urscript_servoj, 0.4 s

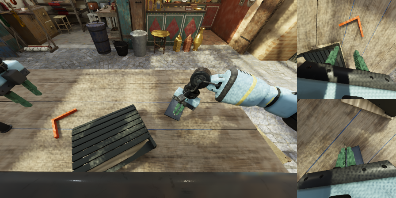R joints 103 42 -84 102 -85 79 91, 476 -147 96, -15 28 -95, 57 81 15, 6. L joints 151 77 -112 108 -80 98 -56, 434 437 256, 0 0 -100, 100 6 0, 46. Torso joints 399. Base. Head 0 50. Camera 194 0 538, 64 0 -77, 0 -100 0
servoj([1.8025, 0.7345, -1.4698, 1.7736, -1.4820, 1.3791, 1.5928]) # right
rq_move(241) # right
servoj([2.6359, 1.3394, -1.9577, 1.8904, -1.3895, 1.7067, -0.9712]) # left
rq_move(149) # left
set_torso([0.399])
set_base([0.000, 0.000, 0.0000])
set_head([0.0016, 0.8737])

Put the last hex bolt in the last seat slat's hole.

servoj([1.7197, 0.7683, -1.3720, 1.8501, -1.3757, 1.3340, 0.9656]) # right
rq_move(255) # right
set_head([0.0001, 0.8737])
